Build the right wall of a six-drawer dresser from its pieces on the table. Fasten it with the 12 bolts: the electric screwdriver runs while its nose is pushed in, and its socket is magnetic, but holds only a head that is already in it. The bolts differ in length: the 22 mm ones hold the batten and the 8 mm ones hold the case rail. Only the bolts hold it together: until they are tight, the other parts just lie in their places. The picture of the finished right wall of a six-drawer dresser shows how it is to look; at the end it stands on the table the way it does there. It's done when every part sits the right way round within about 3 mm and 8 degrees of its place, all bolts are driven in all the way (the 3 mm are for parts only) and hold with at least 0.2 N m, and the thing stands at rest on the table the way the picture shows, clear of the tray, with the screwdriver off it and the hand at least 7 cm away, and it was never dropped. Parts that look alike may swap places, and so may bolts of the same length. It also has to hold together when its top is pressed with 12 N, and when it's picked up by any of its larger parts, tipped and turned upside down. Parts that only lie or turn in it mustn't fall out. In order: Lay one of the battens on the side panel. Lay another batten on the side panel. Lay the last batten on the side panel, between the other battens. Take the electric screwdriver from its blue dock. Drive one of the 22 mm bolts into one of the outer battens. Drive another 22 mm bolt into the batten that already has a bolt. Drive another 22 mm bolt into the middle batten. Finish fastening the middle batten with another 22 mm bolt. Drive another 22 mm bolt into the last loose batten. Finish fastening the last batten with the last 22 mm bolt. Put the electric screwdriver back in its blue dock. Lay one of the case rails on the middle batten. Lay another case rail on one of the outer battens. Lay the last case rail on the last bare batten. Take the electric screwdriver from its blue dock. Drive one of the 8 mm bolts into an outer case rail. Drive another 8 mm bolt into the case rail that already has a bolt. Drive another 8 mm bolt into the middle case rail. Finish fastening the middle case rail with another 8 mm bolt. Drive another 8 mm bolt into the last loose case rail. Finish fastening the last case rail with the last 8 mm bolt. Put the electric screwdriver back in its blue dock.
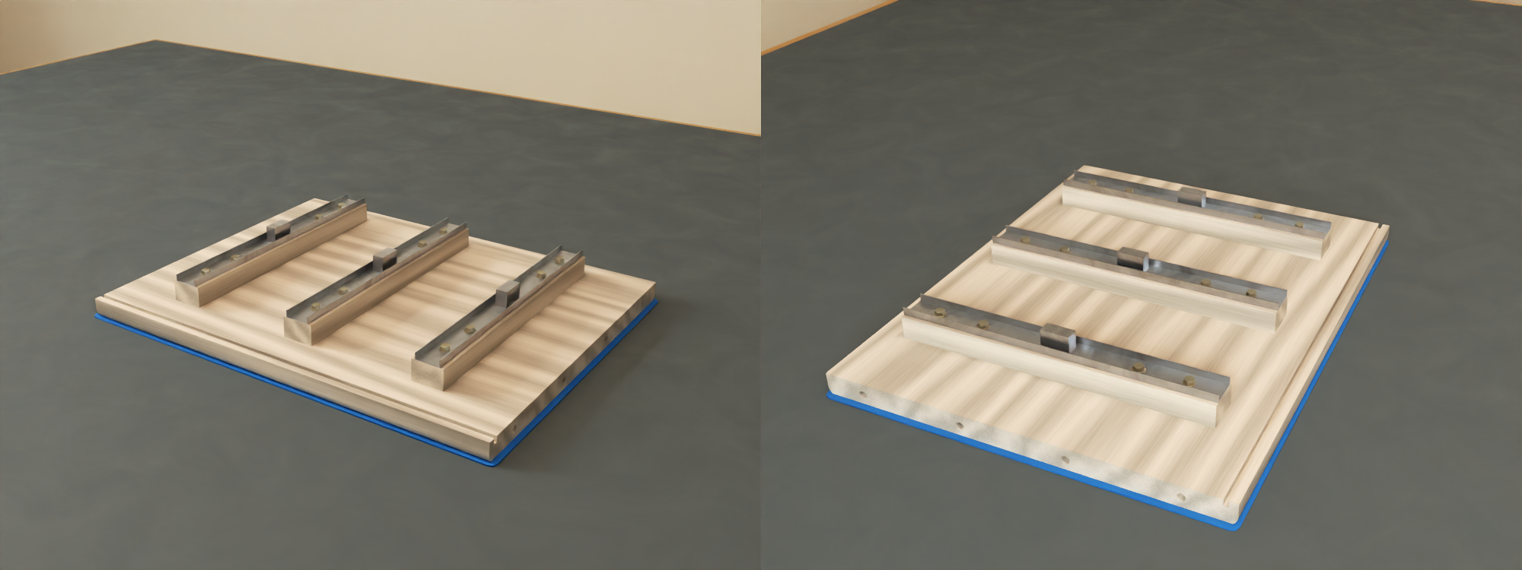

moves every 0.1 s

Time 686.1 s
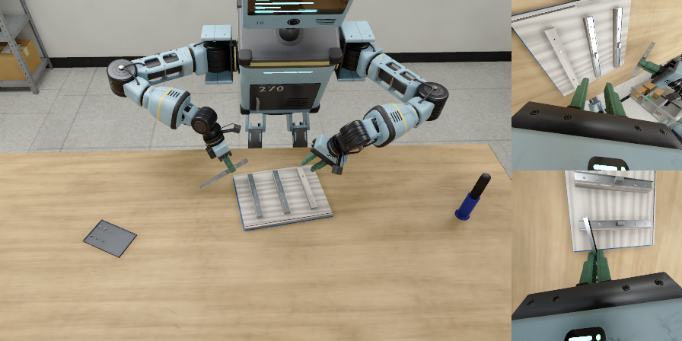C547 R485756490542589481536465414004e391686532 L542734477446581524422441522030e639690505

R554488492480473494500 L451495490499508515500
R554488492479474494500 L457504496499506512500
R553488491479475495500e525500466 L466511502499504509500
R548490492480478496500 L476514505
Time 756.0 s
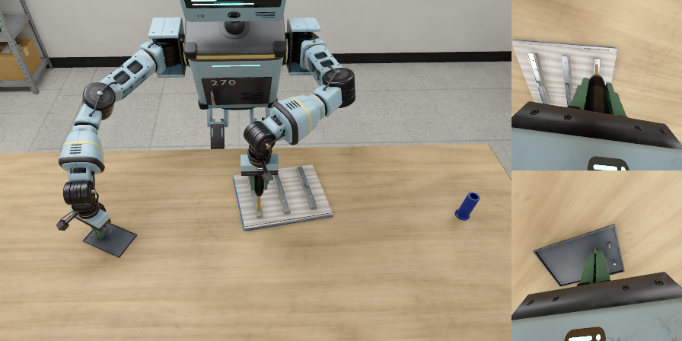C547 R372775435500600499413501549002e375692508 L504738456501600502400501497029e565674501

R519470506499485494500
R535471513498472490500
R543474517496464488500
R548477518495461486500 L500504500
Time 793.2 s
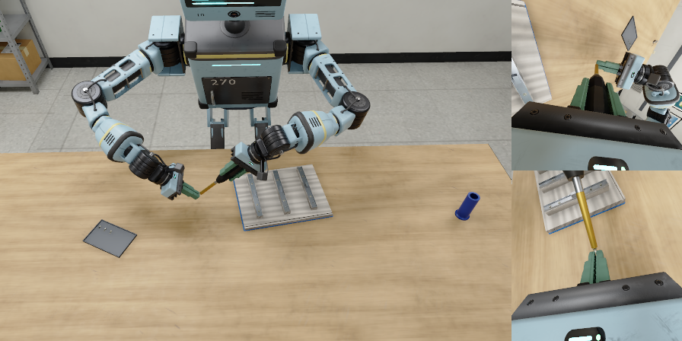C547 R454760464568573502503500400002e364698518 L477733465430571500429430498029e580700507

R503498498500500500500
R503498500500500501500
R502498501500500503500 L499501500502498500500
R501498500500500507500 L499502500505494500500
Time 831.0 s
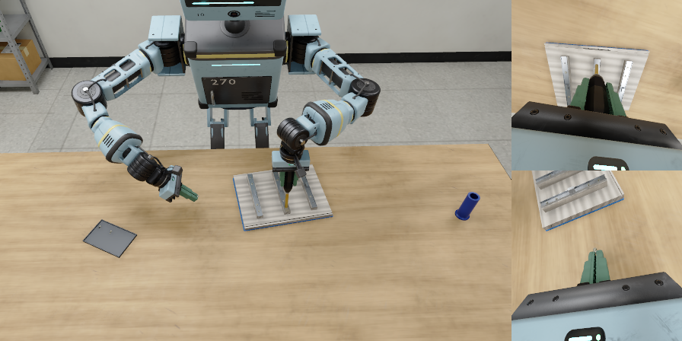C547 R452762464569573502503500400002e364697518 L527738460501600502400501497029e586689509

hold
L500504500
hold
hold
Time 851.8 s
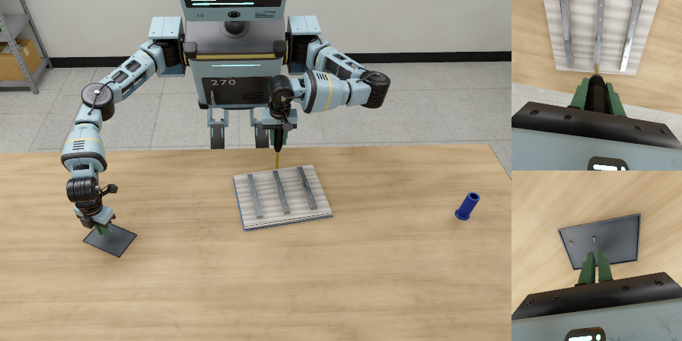C547 R378771435500600500592500462007e374694509 L520728497501600502400501498029e594685514

R503514508500504500500 L499514505
R501511505500503500500 L499512504
R501510502 L499509503
R501508501 L500507502
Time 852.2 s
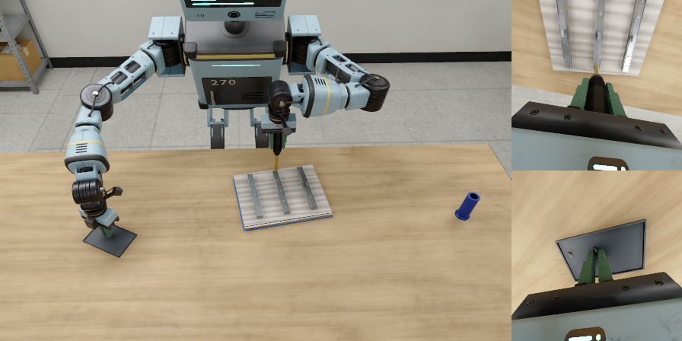C547 R379777437500600500590500457007e373695510 L520734499501600502400501498029e595688514

L500505500
L500504500
L500503500
L500502501
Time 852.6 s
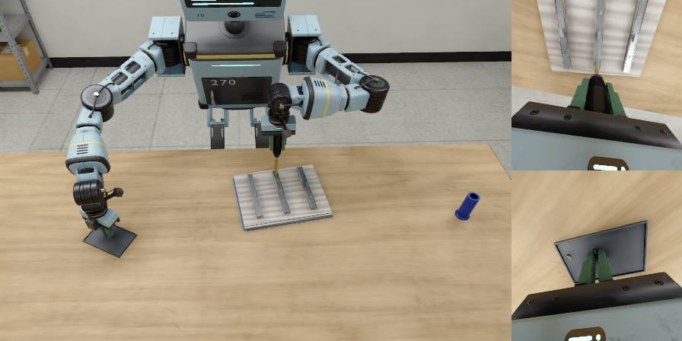C547 R379777437500600500590500457007e373696510 L520736499501600502400501498029e595689514

hold
L500500500
R500501500500500500493
hold
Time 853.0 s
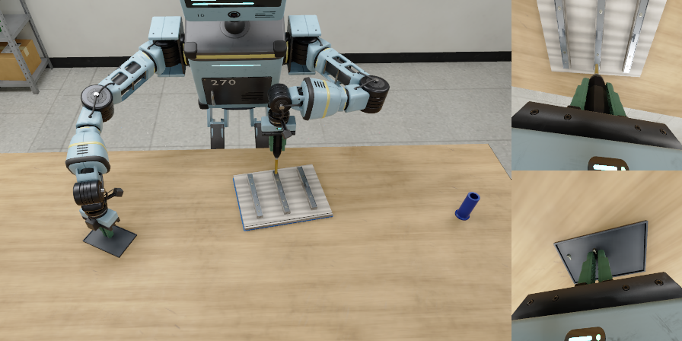C547 R379777437500600500590500457002e373696510 L520737499501600502400501498029e595689514

hold
hold
hold
hold
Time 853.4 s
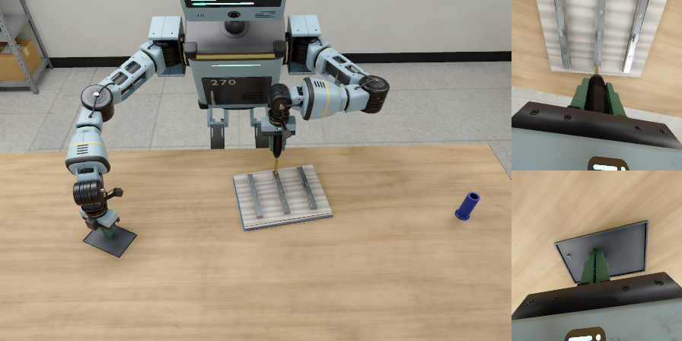C547 R379777437500600500590500457002e373696510 L520737499501600502400501498029e595689514

hold
hold
hold
hold
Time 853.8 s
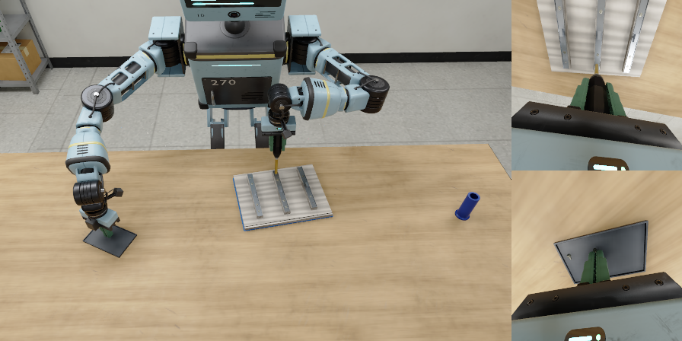C547 R379777437500600500590500457002e373696510 L520737499501600502400501498029e595689514

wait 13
L500499499
hold
hold
hold
hold
hold
hold
hold
hold
hold
hold
L500501500
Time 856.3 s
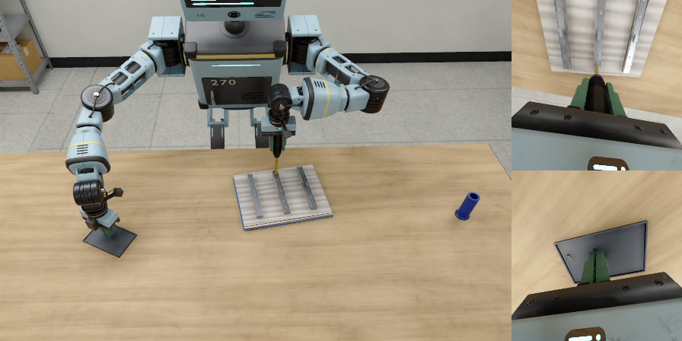C547 R379777437500600500590500457002e373696510 L520737499501600502400501498029e595689514

L500503500
L500504500
L500504500
hold
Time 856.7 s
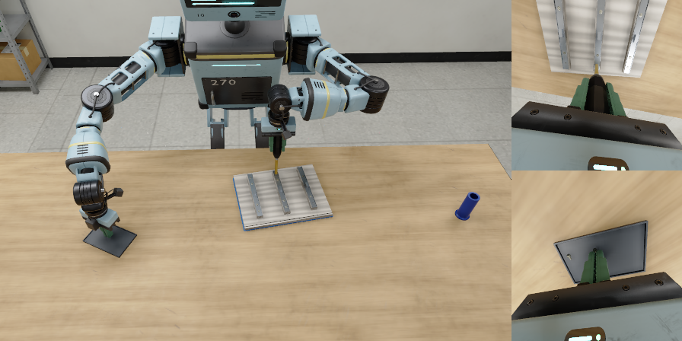C547 R379777437500600500590500457002e373696510 L520737499501600502400502498029e595690514

hold
hold
L500503500
L500503500
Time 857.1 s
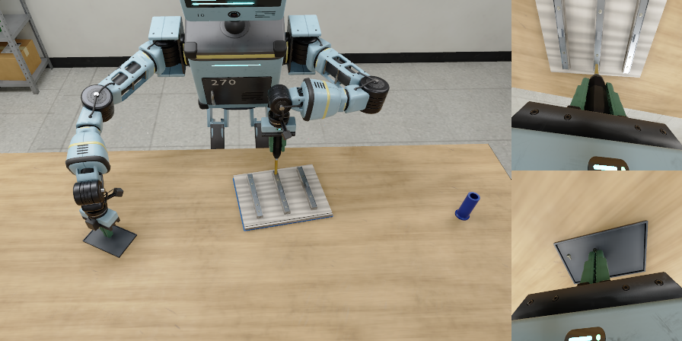C547 R379777437500600500590500457002e373696510 L520737499501600502400501498029e595690514

hold
hold
hold
hold
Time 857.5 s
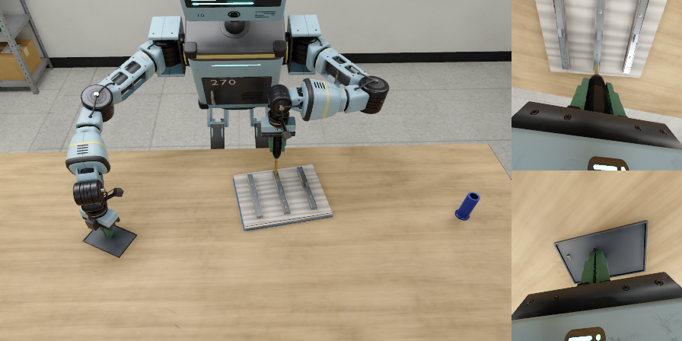C547 R379777437500600500590500457002e373696510 L520737499501600502400501498029e595690514

hold
Le498523501
hold
L501504500
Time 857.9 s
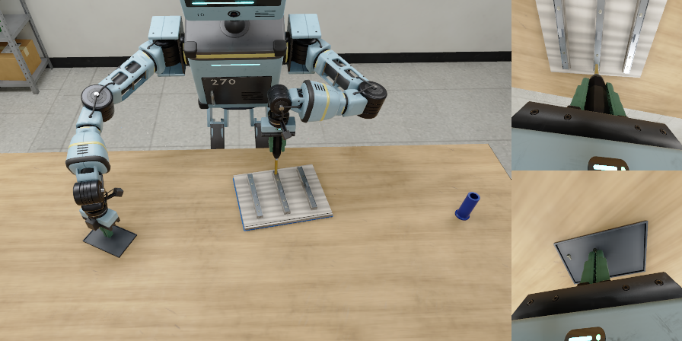C547 R379777437500600500590500457002e374696510 L520738499501600502400501498029e594695514

hold
L500503500
R500495500
R502484500500501500500
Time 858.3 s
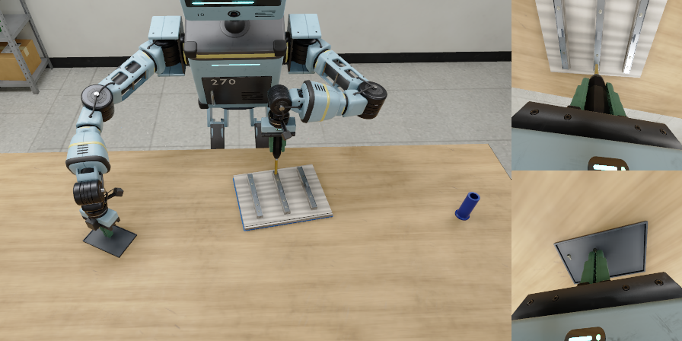C547 R380777437500600500590500457002e373695510 L520738499501600502400501498029e594695514

R511474504501505497500
R526471511502511492500
R537473517502517488500e483483512
R542475520503520486500 L500503500
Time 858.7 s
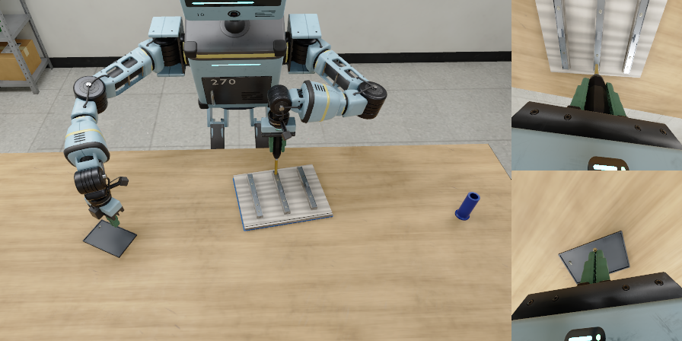C547 R389765441510600501582493444002e368689513 L520738499501600502400501498029e594695514

R544479520504521485500
R547485520506521485500 L500504500
R549488518507521485500
R550491517508521484500
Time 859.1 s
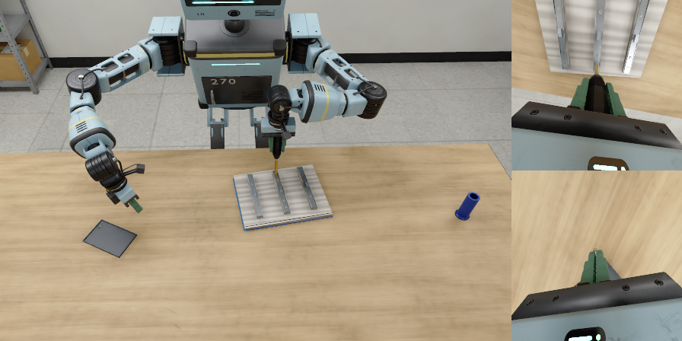C547 R410758450531595502558483421002e362687518 L520738499501600502400501498029e594695514

R551495517510521484500e496503503
R551500519511521484500
R550504520512520484500
R548506520512519484500
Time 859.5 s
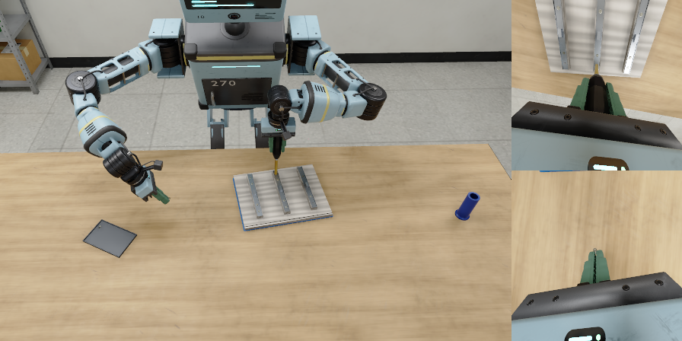C547 R431757458553585503527487405002e361690519 L520738499501600502400501498029e594696514

R544511519512517486500e502511500
R539510515511515488500
R533508510508511491500
R524509506504505495500
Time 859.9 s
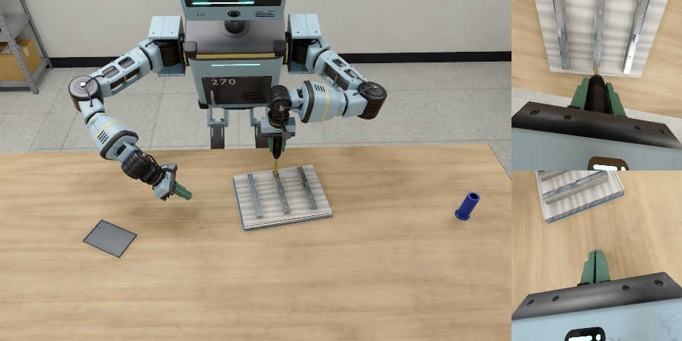C547 R448761464567574503505500400002e362694518 L520738499501600502400501498029e594696514

R514504501501502498500 L500503500
hold
hold
hold
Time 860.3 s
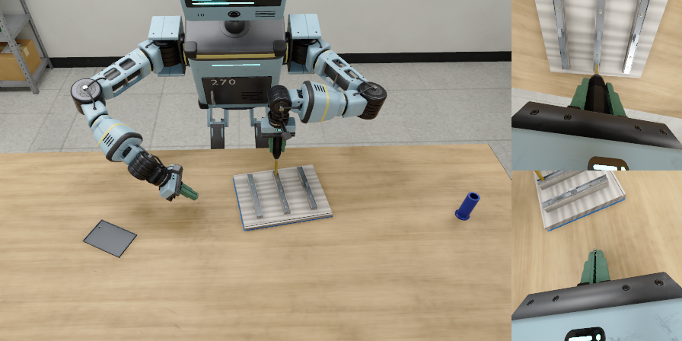C547 R452762465569573502503501400002e364695517 L520738499501600502400502498029e594696514

hold
hold
hold
L501503500
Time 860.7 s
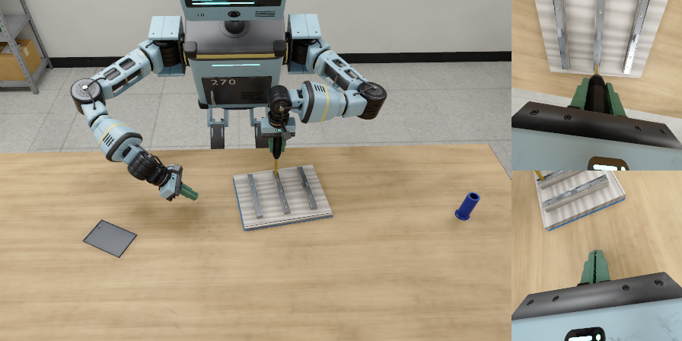C547 R452762465569573502503501400002e364695517 L520738499501600502400502498029e594696514

hold
hold
L500503500
L500504500
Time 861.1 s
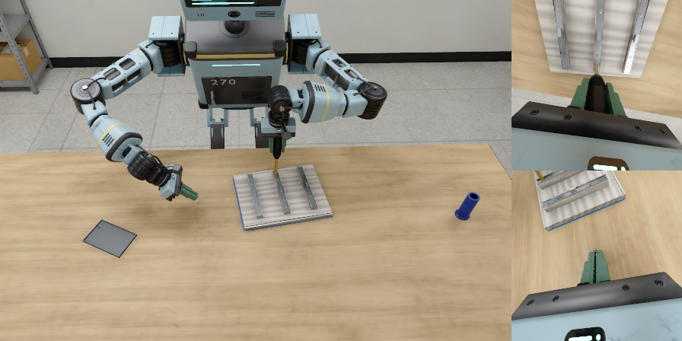C547 R452762465569573502503501400002e364695517 L520738499501600502400501498029e594696514

hold
hold
hold
hold
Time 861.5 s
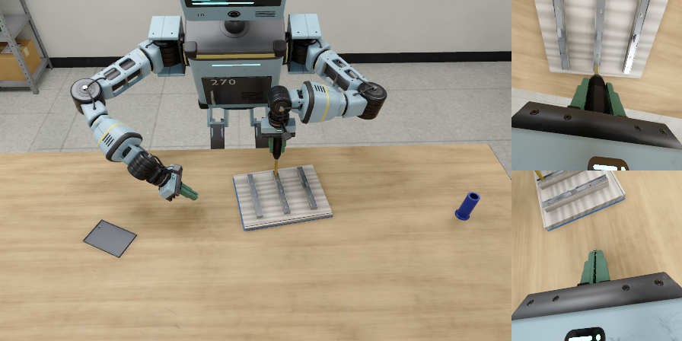C547 R452762465569573502503501400002e364695517 L520738499501600502400501498029e594696514

hold
hold
hold
hold
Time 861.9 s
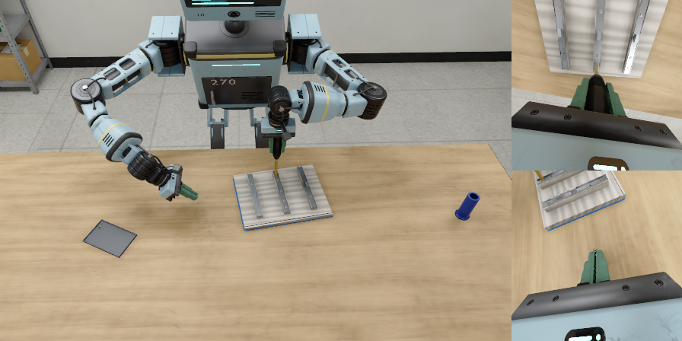C547 R452762465569573502503501400002e364695517 L520738499501600502400501497029e594696514

hold
hold
hold
hold
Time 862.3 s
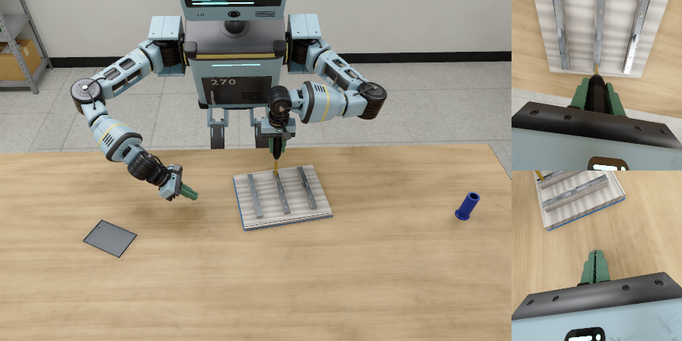C547 R452762465569573502503501400002e364695517 L520738499501600502400501498029e594696514

hold
hold
hold
hold
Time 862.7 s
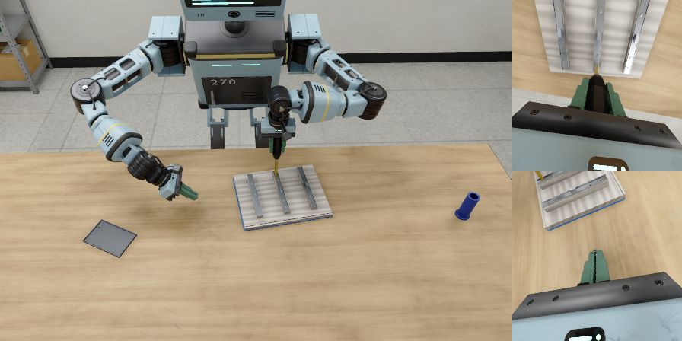C547 R452762465569573502503501400002e364695517 L520738499501600502400501498029e594696514

hold
L500495500
L500483500
L493472494500500504500
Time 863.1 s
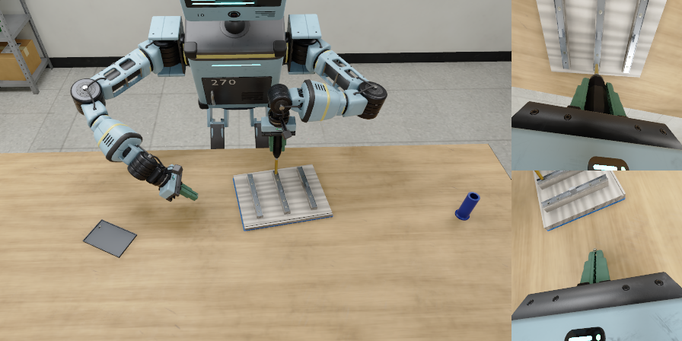C547 R452762465569573502503501400002e364695517 L520735499501600502400501498029e594694514

L482467484500500510500
L471475474499500516500
R500501500 L461487467499500521500
L457496464499500523500e489515495
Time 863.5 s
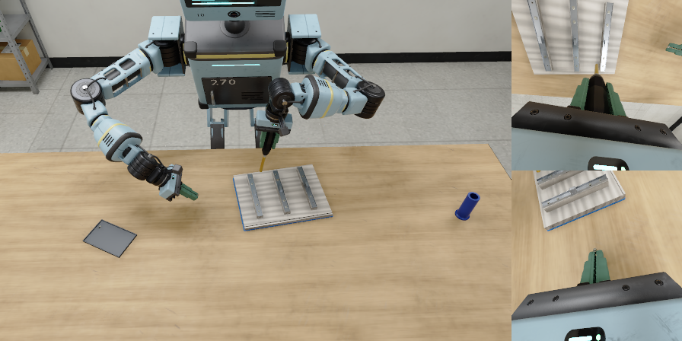C547 R452762465569573502503501400002e364695517 L508725489480598502402480498029e590694511

L457500463499500525500
L458504464499500525500
L459510465499499524500
L461513467499499522500
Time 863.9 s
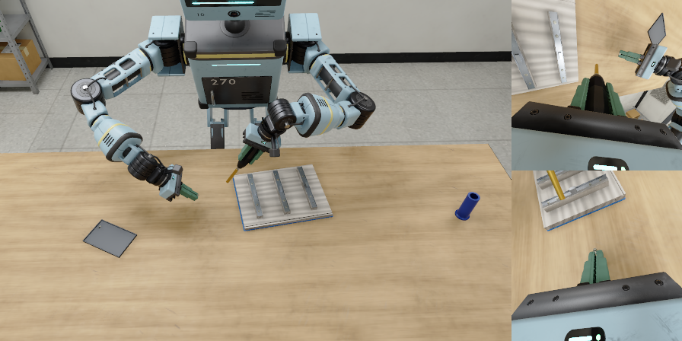C547 R452762465569573502503501400002e364695517 L490727473447585501415447498029e584704510

L465514472499500519500
L472514480499500514500e485519499
L481513490499499507500
L489509497499500503500
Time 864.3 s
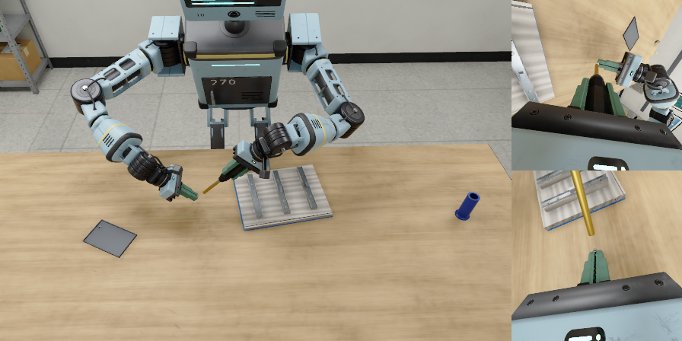C547 R452762465569573502503501400002e364695517 L478733465431572500428431498029e577712509

L495505500
L499501501
hold
hold
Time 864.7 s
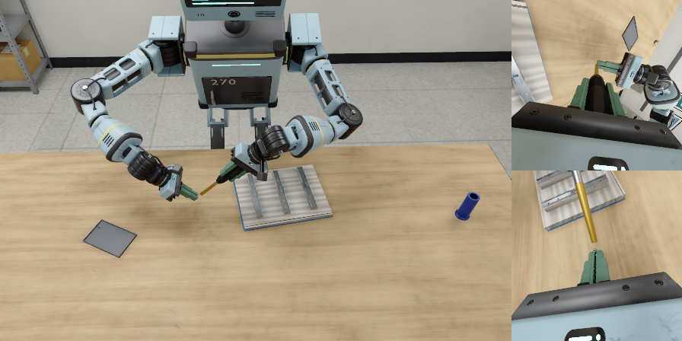C547 R452762465569573502503501400002e364695517 L477734465430572500428430499029e576713509

hold
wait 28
R502498500
R505497500
R506497499
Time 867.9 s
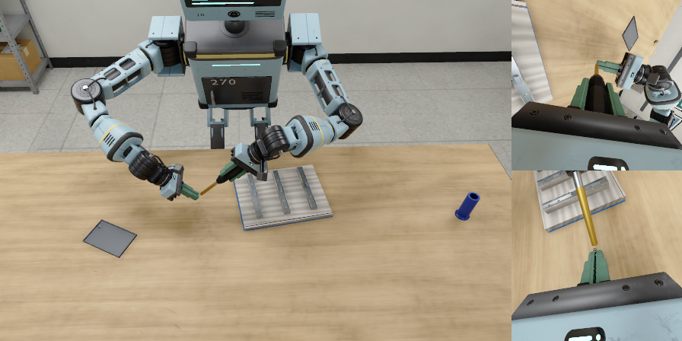C547 R453761465569573502503501400002e364695517 L477734465430572500428430499029e576713509

R504497499
R502497499
R502497500
R502498501
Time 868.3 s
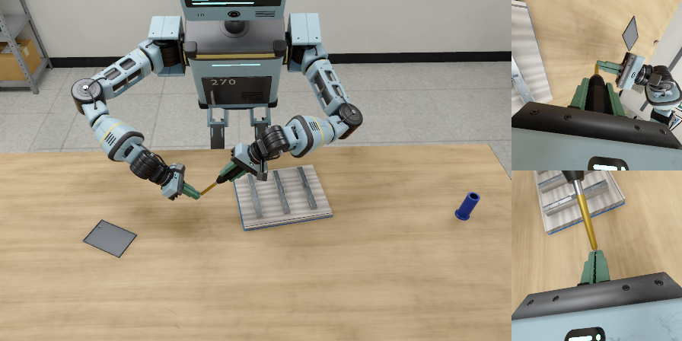C547 R454760464569573502503501400002e365695516 L477734465430572500428430499029e576713509

R502499501
R503499500
R503499498
R502499499
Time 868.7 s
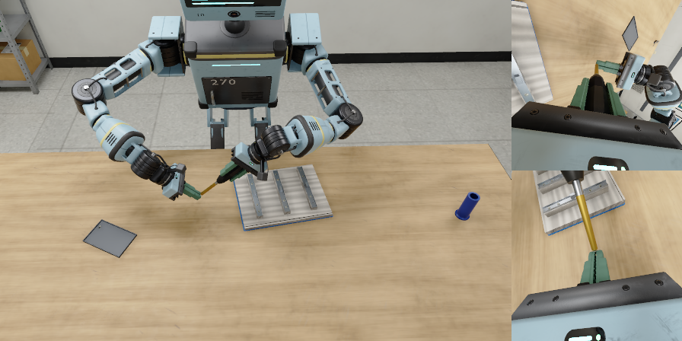C547 R455760464568573502503501400002e365694516 L477734464430572500428430499029e576713509

R502500501500500501500 L499500501500499500500
R502499501500500505500 L499500501504496501500
R501498500500500509500 L500500500508492501500
R500497500500500511500 L500500500514486502500
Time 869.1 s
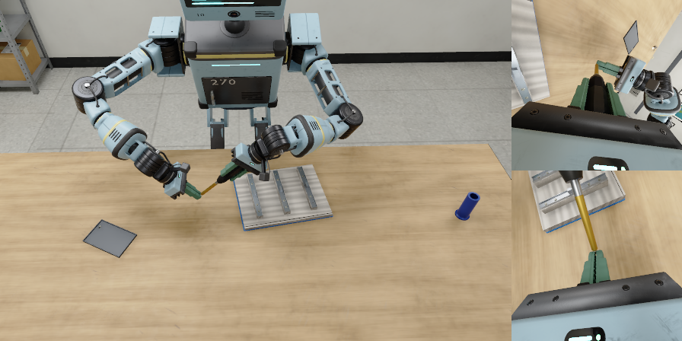C547 R455760464561579502503501400002e367691514 L477734465430572500429431487029e576713509

R500497500500500511500 L499501501519481502500
R500497500499500507500 L499501501523477501500
L499501500524476501500
R501500500500500500500 L500501500525475501500
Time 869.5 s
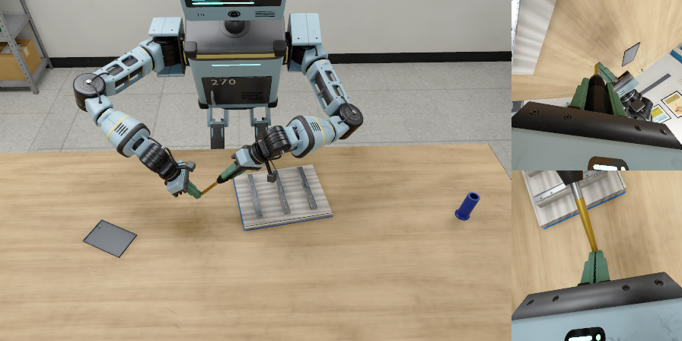C547 R455759464554584502503500400001e369687512 L477734464429571500442442443029e577714509

L500500500525475501500
L501500501525475501500e503498500
Re501497499 L501500501525475502500
L500500501522477501500
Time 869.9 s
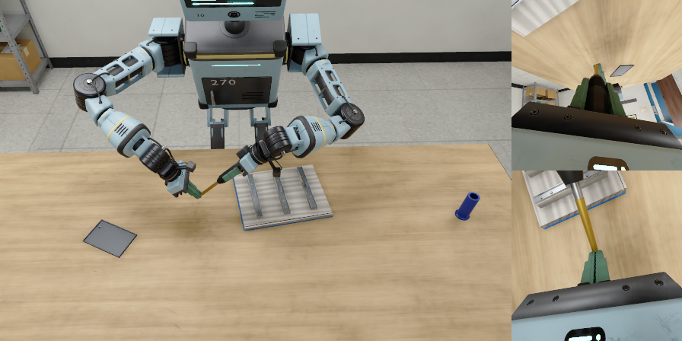C547 R455759464554584502503501400001e370686512 L478734464428570500471470409029e578714510

L500500501519481501500
L500500501512488501500
hold
L499499500501500500500
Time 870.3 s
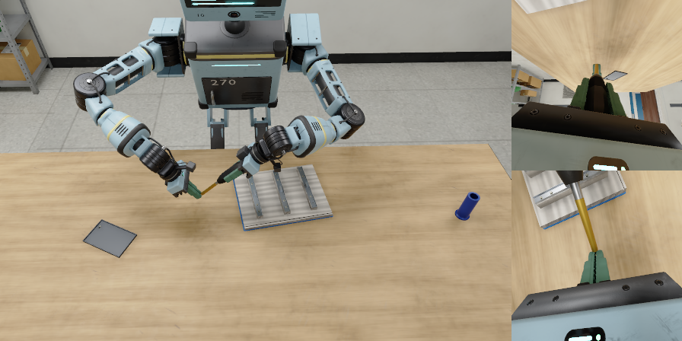C547 R455759464554584502503501400002e370686511 L478734464428569499485483403029e578714510

hold
hold
hold
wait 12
R500500500500500500514
